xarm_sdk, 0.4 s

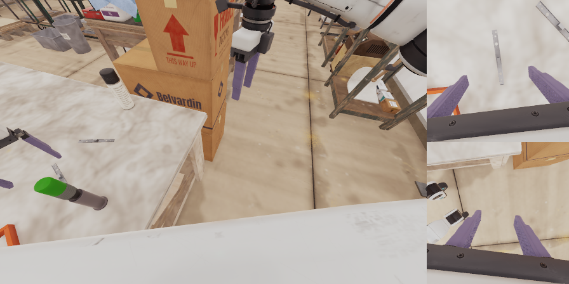R 532 -142 268, 1 1 -100, 76 -65 0, 70. L 400 572 107, 0 0 -100, 69 -72 0, 128. Base. Camera 141 -8 550, 56 -6 -82, -11 -99 0
right.set_servo_cartesian([532.1, -142.1, 267.5, -180.0, -1.0, 49.7])
right.set_gripper_position(463)
left.set_servo_cartesian([400.3, 571.8, 106.8, -180.0, 0.1, 44.0])
left.set_gripper_position(848)
base.move(0.0, 0.0, 0.0)

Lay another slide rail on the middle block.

left.set_servo_cartesian([403.9, 573.3, 89.3, -180.0, 0.1, 44.0])
left.set_gripper_position(582)
